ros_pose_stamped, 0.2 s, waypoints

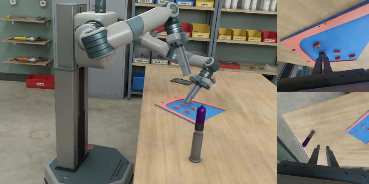R 585 -419 312, 40 -14 -90, 19 98 -6, 27. L 586 0 33, -45 -44 -77, 77 -64 -8, 6. Base. Camera 641 -1650 632, -19 93 -33, 97 22 6
right_pose: {position: {x: 0.5854, y: -0.4193, z: 0.3116}, orientation: {x: 0.085, y: 0.972, z: -0.051, w: 0.212}}
right_gripper: {position: 0.0273}
left_pose: {position: {x: 0.5857, y: 0.0002, z: 0.0329}, orientation: {x: 0.847, y: 0.412, z: -0.318, w: 0.107}}
left_gripper: {position: 0.0059}
base: {forward: 0.0000, left: 0.0000, turn_left: 0.000}

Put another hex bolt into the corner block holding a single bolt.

right_pose: {position: {x: 0.5853, y: -0.4193, z: 0.3116}, orientation: {x: 0.085, y: 0.972, z: -0.052, w: 0.212}}
left_pose: {position: {x: 0.5856, y: 0.0005, z: 0.0315}, orientation: {x: 0.847, y: 0.412, z: -0.318, w: 0.107}}
left_gripper: {position: 0.0001}
base: {forward: 0.0000, left: -0.0002, turn_left: 0.001}
